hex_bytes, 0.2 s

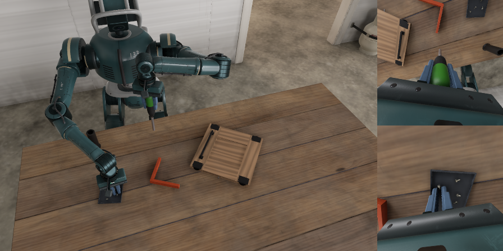R -306 1072 612, 0 100 1, -94 0 -35, 9. L -155 796 852, 1 100 0, -98 1 21, 32. Base. Camera 1847, 0 73 68, 100 0 0

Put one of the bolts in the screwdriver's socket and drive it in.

800800800800800800E95800800800800800800FF8800800800
